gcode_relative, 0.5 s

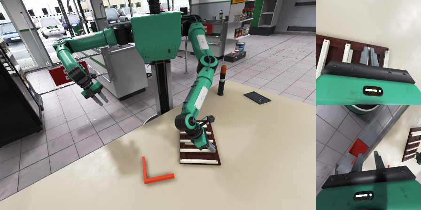R 483 -358 189, 0 41 -91, 0 91 41, 33. L 760 210 38, 7 60 -80, 99 -11 0, 6. Base. Camera 1260 6 643, -84 -5 -55, 1 99 -11

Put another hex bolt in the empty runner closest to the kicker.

T2 G91 G1 X-0.4 Y0.4 Z12.3 A-0.5 B0.4 C0.0 S13.3
